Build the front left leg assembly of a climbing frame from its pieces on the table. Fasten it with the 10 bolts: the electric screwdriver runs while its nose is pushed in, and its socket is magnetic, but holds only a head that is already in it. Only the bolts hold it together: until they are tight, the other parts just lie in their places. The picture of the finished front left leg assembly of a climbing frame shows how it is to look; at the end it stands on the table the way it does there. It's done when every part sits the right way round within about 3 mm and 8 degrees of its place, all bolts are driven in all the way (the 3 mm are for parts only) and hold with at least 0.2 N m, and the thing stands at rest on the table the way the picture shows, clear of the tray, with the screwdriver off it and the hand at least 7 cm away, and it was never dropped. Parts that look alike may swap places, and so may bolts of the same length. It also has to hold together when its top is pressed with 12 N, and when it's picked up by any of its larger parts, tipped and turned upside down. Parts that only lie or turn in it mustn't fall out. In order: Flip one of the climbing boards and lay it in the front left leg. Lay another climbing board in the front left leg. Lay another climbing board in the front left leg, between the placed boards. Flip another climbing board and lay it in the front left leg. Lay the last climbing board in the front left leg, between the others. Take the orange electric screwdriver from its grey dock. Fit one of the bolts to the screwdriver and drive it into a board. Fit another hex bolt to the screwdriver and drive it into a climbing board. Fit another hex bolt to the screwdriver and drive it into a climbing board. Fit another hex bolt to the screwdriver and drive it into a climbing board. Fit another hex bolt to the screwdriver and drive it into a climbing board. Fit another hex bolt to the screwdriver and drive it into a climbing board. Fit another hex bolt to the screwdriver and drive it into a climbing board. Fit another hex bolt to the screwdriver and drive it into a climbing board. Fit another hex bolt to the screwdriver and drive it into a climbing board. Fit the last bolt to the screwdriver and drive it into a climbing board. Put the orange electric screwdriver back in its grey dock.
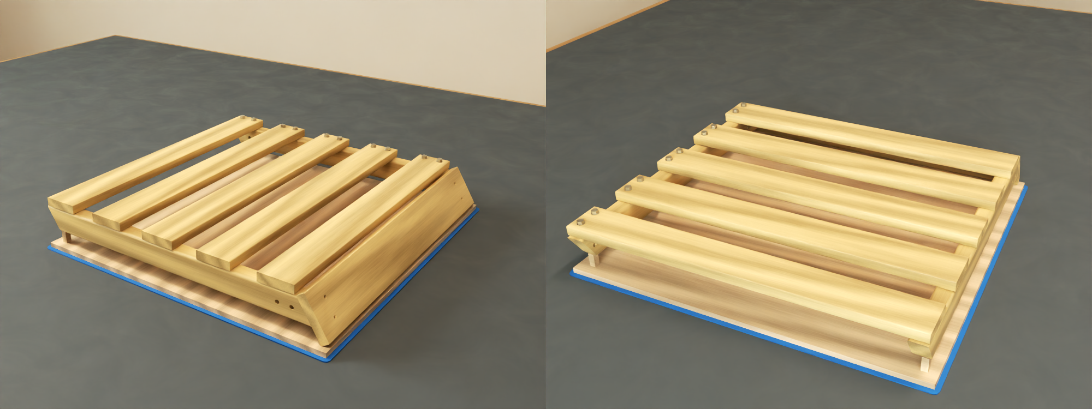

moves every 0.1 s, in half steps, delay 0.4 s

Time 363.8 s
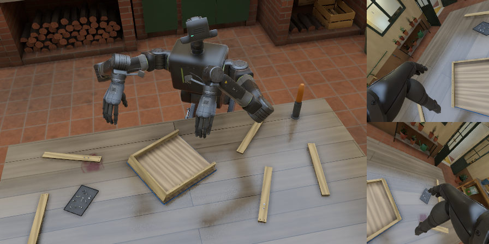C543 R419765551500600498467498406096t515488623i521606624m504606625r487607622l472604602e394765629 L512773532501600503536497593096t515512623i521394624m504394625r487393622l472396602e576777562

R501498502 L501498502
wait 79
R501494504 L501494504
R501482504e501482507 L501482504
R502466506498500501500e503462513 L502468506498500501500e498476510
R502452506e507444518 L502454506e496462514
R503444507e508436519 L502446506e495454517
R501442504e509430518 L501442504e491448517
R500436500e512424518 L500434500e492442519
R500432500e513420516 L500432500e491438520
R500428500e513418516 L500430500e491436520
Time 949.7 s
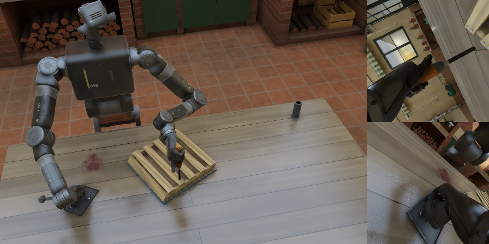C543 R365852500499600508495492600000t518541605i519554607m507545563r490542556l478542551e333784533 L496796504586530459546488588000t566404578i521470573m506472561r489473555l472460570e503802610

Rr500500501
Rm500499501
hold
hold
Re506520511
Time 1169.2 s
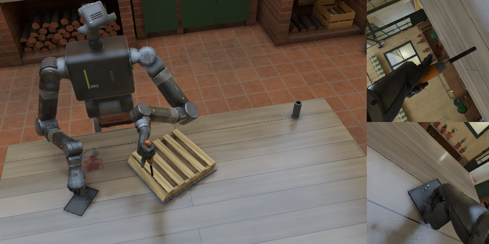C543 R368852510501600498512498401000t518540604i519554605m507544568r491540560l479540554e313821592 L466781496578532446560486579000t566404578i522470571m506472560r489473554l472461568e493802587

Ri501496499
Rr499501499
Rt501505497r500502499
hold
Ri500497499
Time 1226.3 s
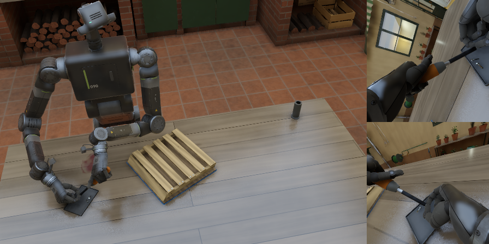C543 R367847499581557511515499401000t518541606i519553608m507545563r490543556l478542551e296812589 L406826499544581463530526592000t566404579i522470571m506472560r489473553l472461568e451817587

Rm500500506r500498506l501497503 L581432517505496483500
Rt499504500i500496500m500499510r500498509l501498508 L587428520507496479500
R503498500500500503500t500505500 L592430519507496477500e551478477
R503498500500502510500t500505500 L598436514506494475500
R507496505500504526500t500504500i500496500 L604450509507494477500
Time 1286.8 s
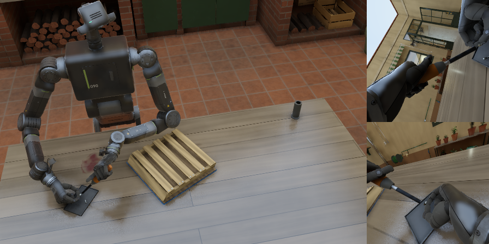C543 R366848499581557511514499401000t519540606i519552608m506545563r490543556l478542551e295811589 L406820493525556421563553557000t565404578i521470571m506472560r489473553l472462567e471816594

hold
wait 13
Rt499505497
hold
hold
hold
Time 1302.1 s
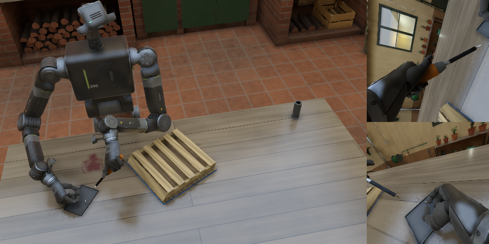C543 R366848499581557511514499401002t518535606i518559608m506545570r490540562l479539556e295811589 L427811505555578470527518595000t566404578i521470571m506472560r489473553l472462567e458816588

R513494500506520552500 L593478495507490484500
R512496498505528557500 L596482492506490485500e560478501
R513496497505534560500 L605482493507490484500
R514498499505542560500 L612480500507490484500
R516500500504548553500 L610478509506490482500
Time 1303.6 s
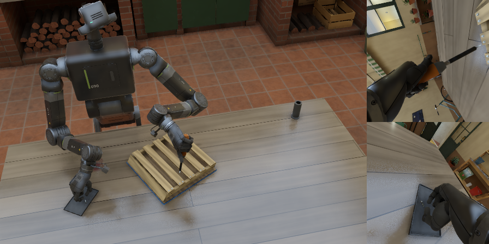C543 R372846500496600494440493420002t517534606i518559608m507544574r490540566l479539560e332820575 L507791520590544501503492600000t566404578i521470571m506472560r489473553l472462567e504799601

L580516549502496496500
L561526538502498496500
L536528522
L519524511
L504514502
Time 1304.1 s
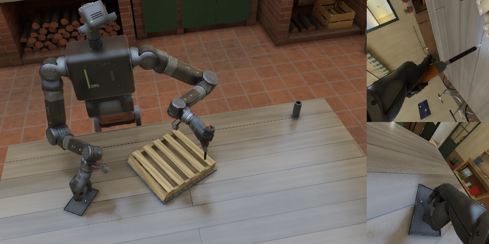C543 R371847500496600494440493420002t517534606i518559608m507544574r490540566l479539560e333820574 L531791536594534507497488599000t566404578i521470571m506472560r489473553l472462567e519785624

hold
L497500500
hold
hold
hold
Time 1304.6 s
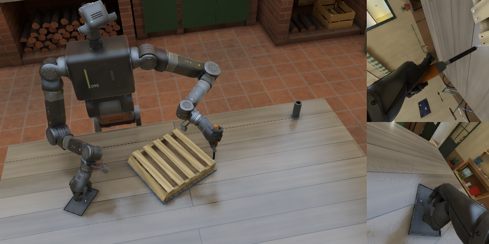C543 R371847500496600494440493420002t517534606i518559608m507544574r490540566l479539560e333820575 L539797541594532508496487599000t566404578i521470571m506472560r489473553l472462567e522777634

hold
hold
hold
hold
hold
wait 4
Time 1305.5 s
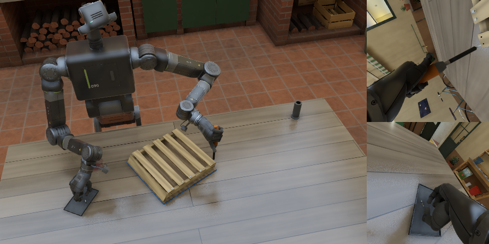C543 R371847500496600494440493420002t517534606i518559608m507544574r490540566l479539560e333820575 L539797541594532508496487599000t566404578i521470571m506472560r489473553l472462567e522777634

hold
hold
hold
hold
hold
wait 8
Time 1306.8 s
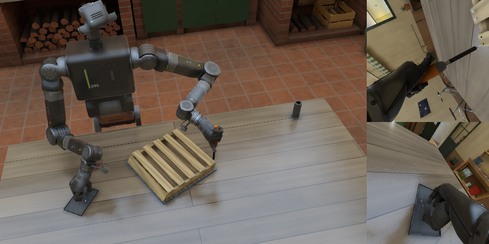C543 R371847500496600494440493420002t517534606i518559608m507544574r490540566l479539560e333820575 L539797541594532508496487599000t566404578i521470571m506472560r489473553l472462567e522777634

hold
hold
hold
hold
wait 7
L496498501
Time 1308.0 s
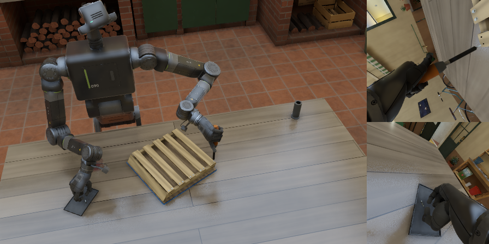C543 R371847500496600494440493420002t517534606i518559608m507544574r490540566l479539560e333820575 L539797541594532508496487599000t566404578i521470571m506472560r489473553l472462567e522777634

L497500500
L497504500
L497506500
L497506500
L499506498
L499504498
L497504500
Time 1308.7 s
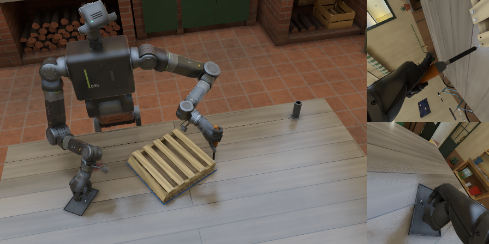C543 R371847500496600494440493420002t517534606i518559608m507544574r490540566l479539560e333820575 L539798541594532508496487599000t566404578i521470571m506472560r489473553l472462567e522778634

L497504500
hold
hold
hold
hold
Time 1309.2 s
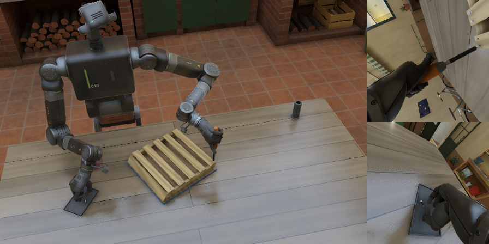C543 R371847500496600494440493420002t517534606i518559608m507544574r490540566l479539560e333820575 L539800541594532508496487599000t566404578i521470571m506472560r489473553l472462567e521779634

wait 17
L497498500
L497500500
L498502501
L498502501
L499502498
L498502494
L497500493
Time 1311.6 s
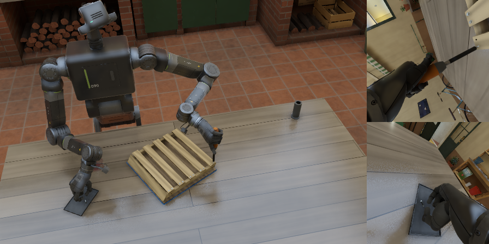C543 R371847500496600494440493420002t517534606i518559608m507544574r490540566l479539560e333820575 L539801541594532508496487599000t566404578i521470571m506472560r489473553l472462567e521779634

L496500498
L495500507
L493498511
L495498509
L498498501l500500498
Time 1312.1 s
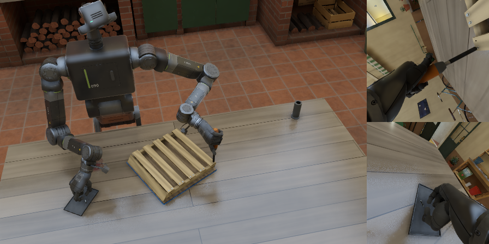C543 R371847500496600494440493420002t517534606i518559608m507544574r490540566l479539560e333820575 L539802540594532508496487599000t566404579i521470571m506472560r489473553l472462567e521780634

L505498493
L508498491
L505496491
L497496497
L490496500
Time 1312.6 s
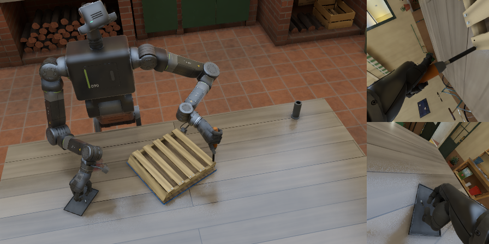C543 R371847500496600494440493420002t517534606i518559608m507544574r490540566l479539560e333820575 L538802542594532508496488599000t565404578i521470571m506472560r489473553l472462567e521779635

L485496504
L487496503
L497498503
L506498501
L511498501
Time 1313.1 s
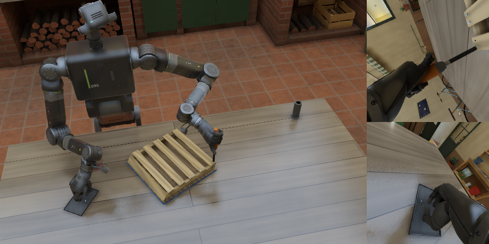C543 R371847500496600494440493420002t517534606i518559608m507544574r490540566l479539560e333820575 L539802541594532508496487599000t566404578i521470571m506472560r489473553l472463567e521779634

L508498501
L500498497
L492498493
L488496492
L488498494
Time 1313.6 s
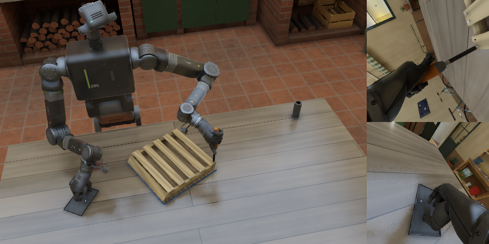C543 R371847500496600494440493420002t517534606i518559608m507544574r490540566l479539560e333820575 L539802541594532508496487599000t565404578i521470571m506472560r489473553l472463567e521779635

L493498501
L499498506
L503498507
L502498506
L500498500
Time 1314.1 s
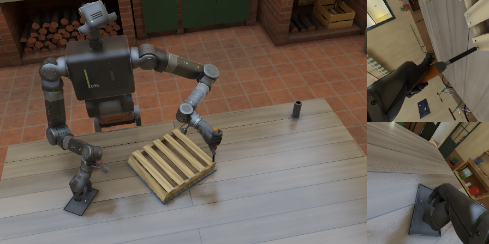C543 R371847500496600494440493420002t517534606i518559608m507544574r490540566l479539560e333820575 L538801540594532508496487599000t566404579i521470571m506472560r489473553l472463567e520780634

L498496494
L497498490
hold
L497498500
L497498503
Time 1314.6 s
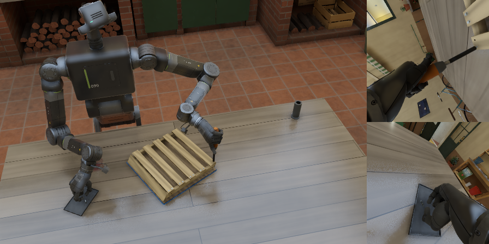C543 R371847500496600494440493420002t517534606i518559608m507544574r490540566l479539560e333820575 L539802541594532508496487599000t565404578i521470571m506472560r489473553l472463567e521779635

hold
hold
L497498500
hold
hold
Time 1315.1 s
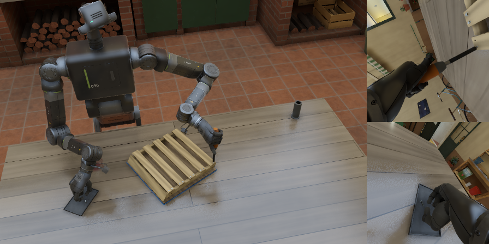C543 R371847500496600494440493420002t517534606i518559608m507544574r490540566l479539560e333820575 L539802541594532508496487599000t566404578i521470571m506472560r489473553l472463567e521780634

hold
hold
hold
hold
hold
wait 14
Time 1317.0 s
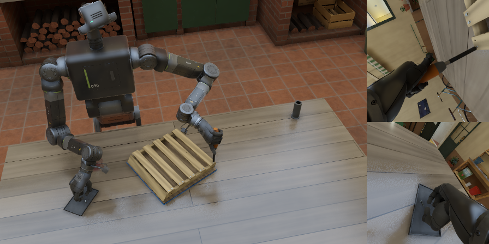C543 R371847500496600494440493420002t517534606i518559608m507544574r490540566l479539560e333820575 L539802541594532508496487599000t566404579i521470571m506472560r489473553l472463567e521780634

hold
L497502500
L497506500
L498510501
L500510500
L501510502
hold
L500510503
L501510502
hold
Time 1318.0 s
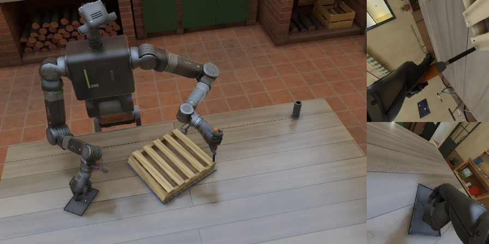C543 R371847500496600494440493420002t517534606i518559608m507544574r490540566l479539560e333820575 L539802541594532508496488599000t565404579i521470571m506472560r489473553l472463567e521780635

hold
hold
hold
L498508501
hold
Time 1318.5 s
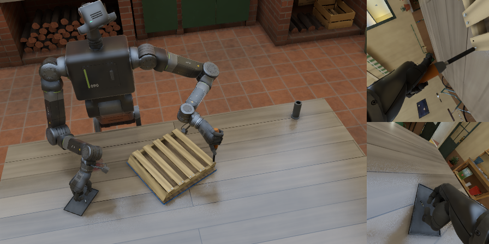C543 R371847500496600494440493420002t517534606i518559608m507544574r490540566l479539560e333820575 L539803541594533508496488599000t565404579i521470571m506472560r489473553l472463567e521779635

hold
L499508498
hold
L498510501
L498508501
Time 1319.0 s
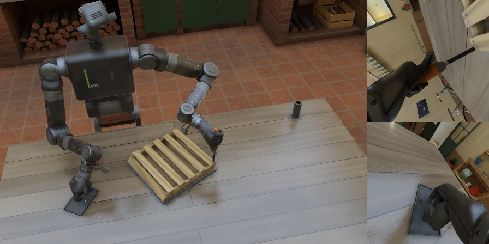C543 R371847500496600494440493420002t517534606i518559608m507544574r490540566l479539560e333820575 L539803541594533508496488599000t565404578i521470571m506472560r489473553l472463567e521779635

hold
hold
hold
L498508501
hold
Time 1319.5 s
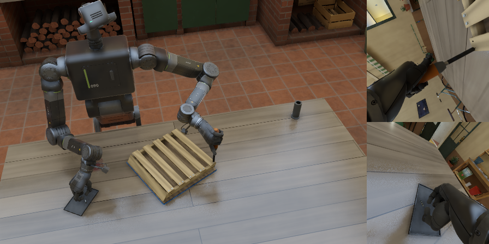C543 R371846500496600494440493420002t517534606i518559608m507544574r490540566l479539560e333820575 L539803541594533508496488599000t565404579i521470571m506472560r489473553l472463567e521780635

L499508498
L499508498
hold
L498508501
hold
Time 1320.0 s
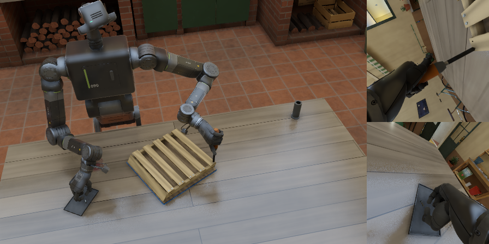C543 R371846500496600494440493420002t517534606i518559608m507544574r490540566l479539560e333820575 L539803541594533508496488599000t565404578i521470571m506472560r489473553l472463567e521780635

hold
hold
L500510500
hold
L497508500
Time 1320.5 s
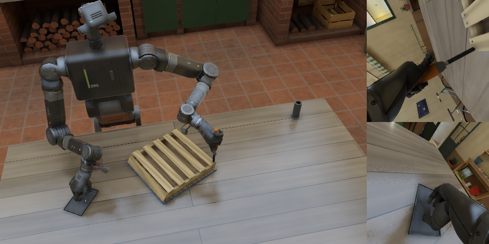C543 R371846500496600494440493420002t517534606i518559608m507544574r490540566l479539560e333820575 L539804541594533508496488599000t565404579i521470571m506472560r489473553l472463567e521780635

hold
hold
L500508500
hold
L498508501
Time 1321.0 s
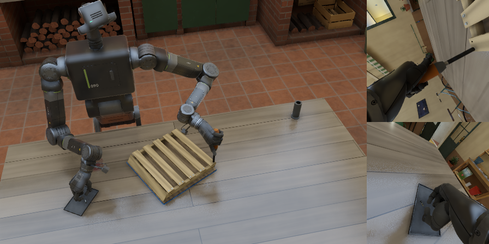C543 R371846500496600494440493420002t517534606i518559608m507544574r490540566l479539560e333820575 L539804541594533508496488599000t565404579i521470571m506472560r489473553l472463567e521780635

hold
hold
hold
L499510498
hold
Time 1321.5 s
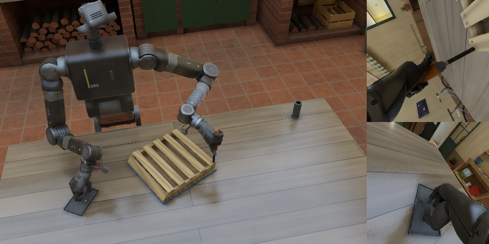C543 R371846500496600494440493420002t517534606i518559608m507544574r490540566l479539560e333820575 L539804541594533508496488599000t565404579i521470571m506472560r489473553l472463567e520780635

L498508501
L498508501
hold
hold
hold
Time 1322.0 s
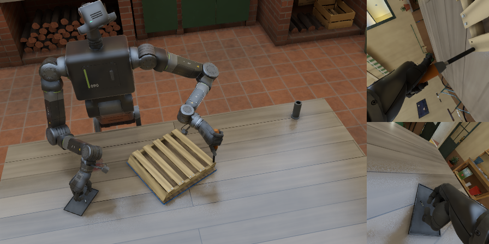C543 R371846500496600494440493420002t517534606i518559608m507544574r490540566l479539560e333820575 L539804541594533508496488599000t565404579i521470571m506472560r489473553l472463567e520780635

hold
L497508500
hold
L499508498502500499500l500500498
hold
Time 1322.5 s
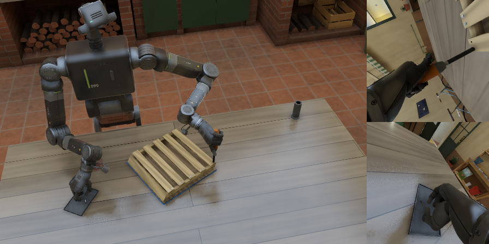C543 R371846500496600494440493420002t517534606i518559608m507544574r490540566l479539560e333820575 L539804541594533508496488599000t565404579i521470571m506472560r489473553l472463567e520780635

Le374662524
L498508501
hold
hold
hold
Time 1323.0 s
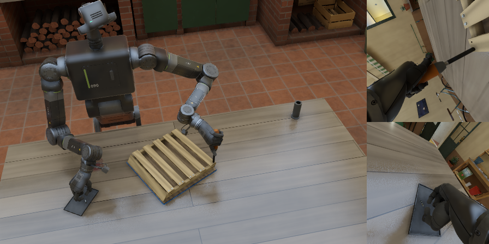C543 R371846500496600494440493420002t517534606i518559608m507544574r490540566l479539560e333820575 L539804541594533508496488599000t565404579i521470571m506472560r489473553l473463566e520781635

hold
hold
hold
hold
hold
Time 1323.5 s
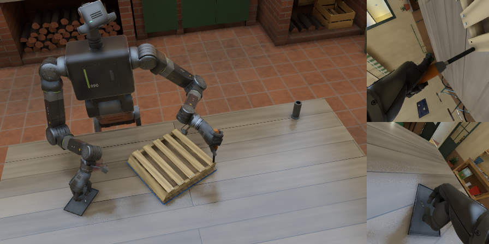C543 R371847500496600494440493420002t517534606i518559608m507544574r490540566l479539560e333820575 L539804541594533508496488599000t565404579i521470571m506472560r489473553l473463567e505801638

hold
hold
hold
hold
hold
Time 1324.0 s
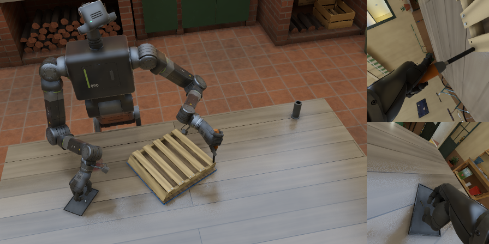C543 R371846500496600494440493420002t517534606i518559608m507544574r490540566l479539560e333820575 L539804541594533508496488599000t565404579i521470571m506472560r489473553l473463566e505801638

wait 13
L499504498
L499498498
L497492497
L495486497
L495480497
L492468499500498500500
L483458504500492500500
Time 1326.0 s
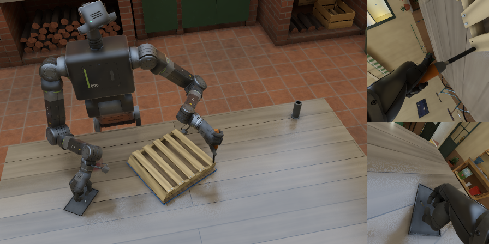C543 R371847500496600494440493420002t517534606i518559608m507544574r490540566l479539560e333820575 L539804541594533508496488599000t565404579i521470571m506472560r489473553l473463567e505800638

L468460508501482502500
L442468513501470502500
L419478521501460502500
L410486538500458500500e427560428
L417492556500464500500e402568458
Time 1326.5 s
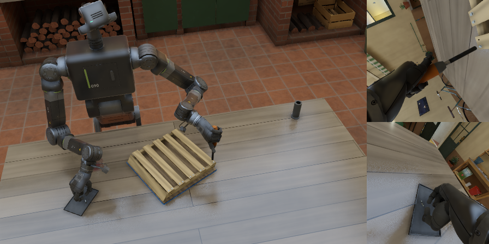C543 R371846500496600494440493420002t517534606i518559608m507544574r490540566l479539560e333820575 L537797542594532512492487599000t565404579i521470571m506472560r489473553l473463567e506800635

L423498577501470502500e386568492
L431500586501474502500e380558517
L436502592500474500500e375548533
L439502593502476499500e370538543
L439504590503476497500e392524548
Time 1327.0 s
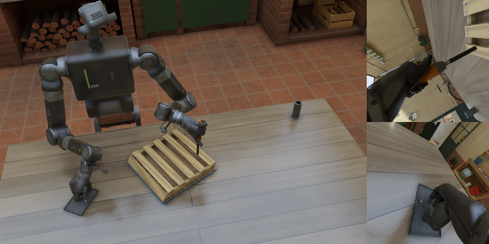C543 R371847500496600494440493420002t517534606i518559608m507544574r490540566l479539560e333820575 L518794553586533539463487592000t565404579i521470571m506472560r489473553l473463567e491813620

L442508577503478497500
L455514556503484497500
L472520538503490500500
L488518520
L496514508
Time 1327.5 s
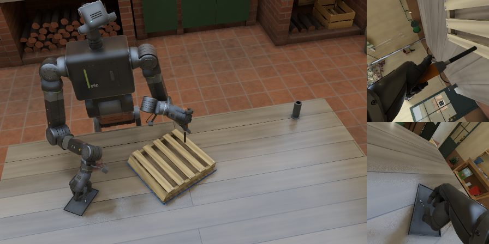C543 R371847500496600494440493420002t517534606i518559608m507544574r490540566l479539560e333820575 L502795577576532556445487582000t565404579i521470571m506472560r489473553l473463567e461824629

L498506501500498500500
hold
hold
hold
hold
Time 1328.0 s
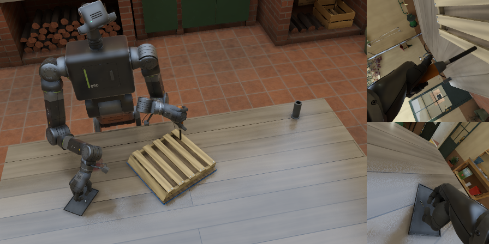C543 R371846500496600494440493420002t517534606i518559608m507544574r490540566l479539560e333820575 L497799585573531561440486579000t565404579i521470571m506472560r489473553l473463567e455824638

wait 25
L500504497
L500512497
L499520498
L498526501
L498520501
hold
L502500499
